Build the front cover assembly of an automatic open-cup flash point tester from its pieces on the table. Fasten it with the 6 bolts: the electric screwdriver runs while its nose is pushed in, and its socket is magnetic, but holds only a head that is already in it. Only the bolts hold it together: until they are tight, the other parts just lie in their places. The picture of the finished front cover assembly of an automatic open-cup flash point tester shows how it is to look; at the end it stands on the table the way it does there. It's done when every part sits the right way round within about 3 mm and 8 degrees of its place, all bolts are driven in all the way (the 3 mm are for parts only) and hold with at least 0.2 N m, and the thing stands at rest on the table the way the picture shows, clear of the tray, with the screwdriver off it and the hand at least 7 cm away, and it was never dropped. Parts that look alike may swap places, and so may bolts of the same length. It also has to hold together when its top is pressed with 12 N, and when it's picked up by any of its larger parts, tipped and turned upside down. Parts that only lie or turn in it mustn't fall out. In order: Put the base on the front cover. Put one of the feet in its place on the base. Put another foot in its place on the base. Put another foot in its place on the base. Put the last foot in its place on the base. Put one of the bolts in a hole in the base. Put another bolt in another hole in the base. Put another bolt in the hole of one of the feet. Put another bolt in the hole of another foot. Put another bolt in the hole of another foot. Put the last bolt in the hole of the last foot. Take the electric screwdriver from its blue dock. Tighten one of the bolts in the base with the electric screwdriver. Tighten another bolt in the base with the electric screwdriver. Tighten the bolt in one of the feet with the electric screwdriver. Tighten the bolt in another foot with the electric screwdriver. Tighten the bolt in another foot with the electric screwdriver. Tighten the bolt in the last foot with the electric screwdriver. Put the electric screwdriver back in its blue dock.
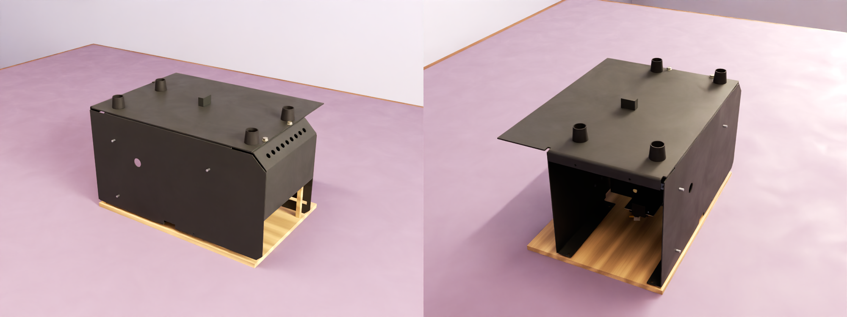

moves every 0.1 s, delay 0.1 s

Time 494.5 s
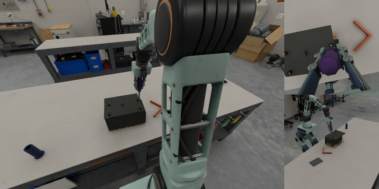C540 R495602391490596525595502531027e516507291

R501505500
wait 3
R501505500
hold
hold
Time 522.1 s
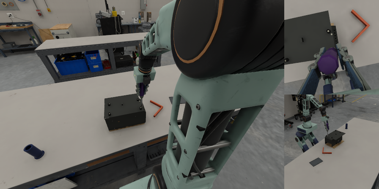C540 R499603376491596525595501531027e519504278

hold
hold
hold
R501505498
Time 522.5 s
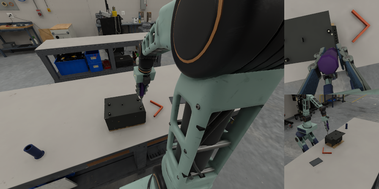C540 R499602376490596525595501531027e519504278

R499503499
R499502500
R501500499
R501499498
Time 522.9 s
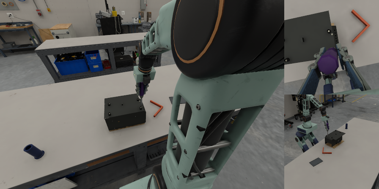C540 R499602376491596525595501531027e519504277

R500499500
R500498500
hold
hold
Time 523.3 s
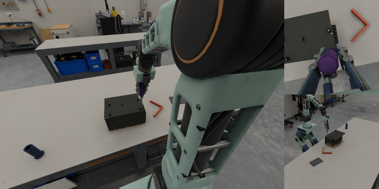C540 R499601376491597524595501531027e519504277

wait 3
R501498500
hold
hold
R501500499
R501501499
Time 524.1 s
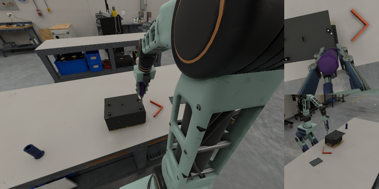C540 R499601376491597524595501531027e519504277

R500502499
R500502500
R500503500
R500499500
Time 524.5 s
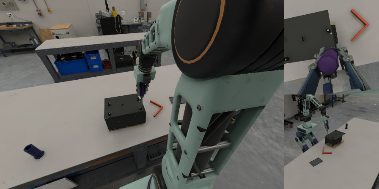C540 R499602376491597524595501531027e519504277

hold
hold
hold
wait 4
R500501500
